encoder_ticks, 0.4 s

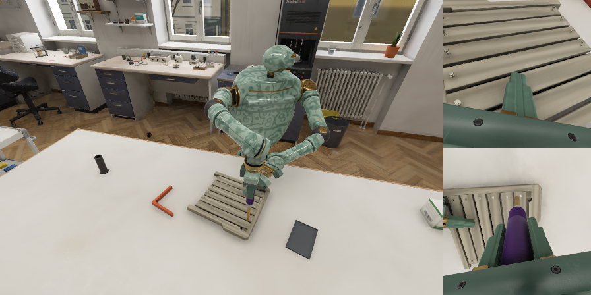R joints 117 27 -113 51 -102 105 -71, 656 -282 222, 1 1 -100, 86 -52 0, 30. L joints 77 -3 -99 73 54 -26 -148, 498 -238 42, 26 -79 -56, -95 -32 0, 0. Torso joints 249. Base. Camera 1166 -516 823, -79 18 -58, 22 97 0
3383,2355,762,2629,887,3238,1240,30,2930,2010,919,2879,2659,1758,362,0,249,0,0,2048

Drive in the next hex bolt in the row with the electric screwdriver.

3395,2375,769,2697,883,3232,1289,20,2930,2006,912,2870,2667,1758,359,0,249,0,0,2048
